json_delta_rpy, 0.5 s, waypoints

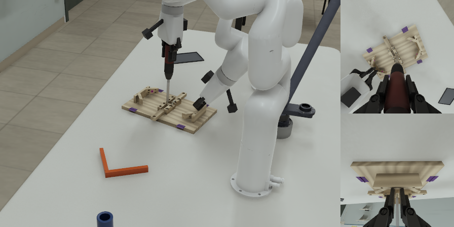R 280 10 75, 53 -15 -83, 29 96 1, 11. L 412 -28 234, 3 2 -100, 70 -71 1, 34. Camera 65 1464 896, 19 -84 -51, -97 -24 4

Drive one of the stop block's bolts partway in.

{"right": {"position": {"x": -1.0, "y": -3.5, "z": -7.9}, "rotation": {"roll": -0.1, "pitch": 0.3, "yaw": 0.0}, "grip": 0.13}, "left": {"position": {"x": 0.0, "y": 0.1, "z": 0.2}, "rotation": {"roll": 0.0, "pitch": 0.1, "yaw": 0.0}, "grip": 0.00}}
